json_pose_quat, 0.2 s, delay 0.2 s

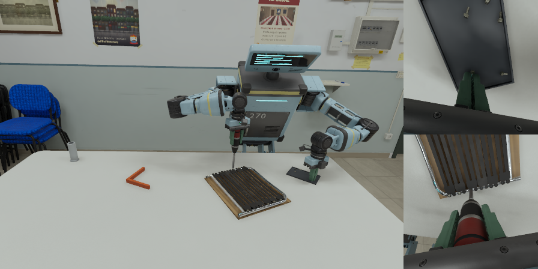R 362 -214 185, 0 0 -100, 40 -92 0, 37. L 419 178 15, 0 0 -100, -37 93 0, 2. Base. Camera 1411 -408 654, -92 2 -38, 1 100 2
{"right": {"position": [0.362, -0.214, 0.185], "rotation": [0.002, 0.979, 0.202, -0.002], "gripper": 0.037}, "left": {"position": [0.419, 0.178, 0.015], "rotation": [0.000, -0.186, 0.983, -0.001], "gripper": 0.002}, "base": [0.000, 0.000, 0.000]}

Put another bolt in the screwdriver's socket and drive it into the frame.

{"right": {"position": [0.360, -0.210, 0.184], "gripper": 0.027}, "left": {"position": [0.419, 0.179, 0.014], "rotation": [-0.001, -0.187, 0.982, -0.001], "gripper": 0.003}}
